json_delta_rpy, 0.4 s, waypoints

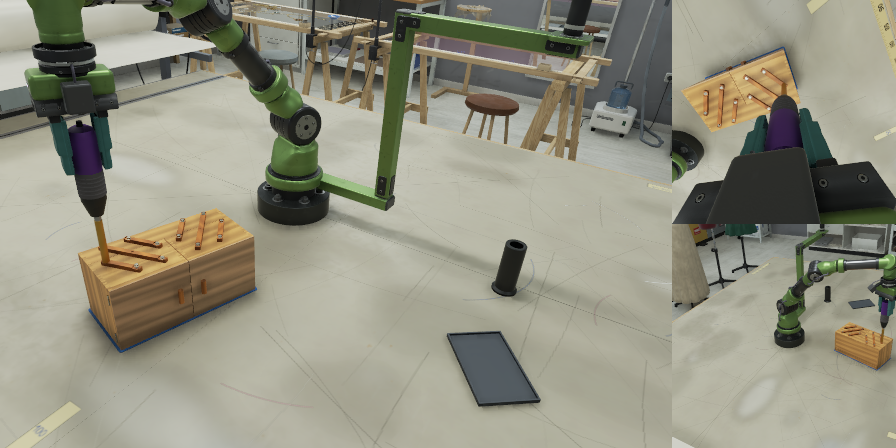R 497 -1 1049, 1 2 -100, 91 -42 0, 37. Camera 879 607 1348, -75 -42 -51, -52 85 6

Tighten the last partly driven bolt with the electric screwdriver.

{"arm": {"position": {"x": 0.4, "y": -0.7, "z": -5.0}, "rotation": {"roll": 0.0, "pitch": 0.2, "yaw": -0.1}, "grip": 0.29}}
